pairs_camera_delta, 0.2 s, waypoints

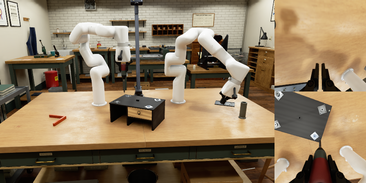R -95 -161 1488, 1 97 26, -99 -3 16, 36. L 618 65 1534, -36 85 39, -93 -33 -13, 6. Camera 585, -1 -96 -27

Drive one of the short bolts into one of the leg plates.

R: position x=+0 y=-1 z=+0 rotation rx=+0.1 ry=+0.0 rz=+0.0 grip=-36 | L: position x=+32 y=-5 z=+40 rotation rx=+1.4 ry=-6.7 rz=-7.7 grip=+2
